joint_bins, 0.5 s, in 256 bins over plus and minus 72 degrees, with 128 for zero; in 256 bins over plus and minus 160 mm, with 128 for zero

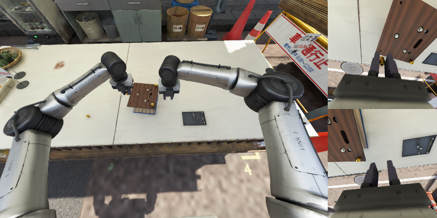R joints 90 20 -94 89 91 -86 69, 542 -38 196, -3 1 -100, 1 -100 -1, 25. L joints 75 33 -72 87 77 -99 52, 584 181 192, -1 1 -100, 1 -100 -1, 16. Torso joints 301. Base. Head -2 63. Camera 223 -3 670, 45 -2 -89, -4 -100 0

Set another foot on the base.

128 128 128 128 128 128 128 69 132 104 124 75 123 138 101 28 129 128 128 128 128 128
